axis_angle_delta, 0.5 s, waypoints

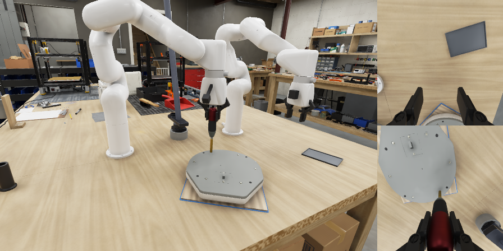R 306 19 217, 2 0 -100, -75 -66 -1, 33. L 391 419 191, 0 1 -100, 100 0 0, 60. Camera 978 -419 456, -84 41 -34, 43 90 2

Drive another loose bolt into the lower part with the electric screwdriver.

right position: -0.1 -0.2 -0.7; rotation: -0.73 0.68 -0.07 0.7; gripper: 0.0
left position: 0.0 0.0 0.0
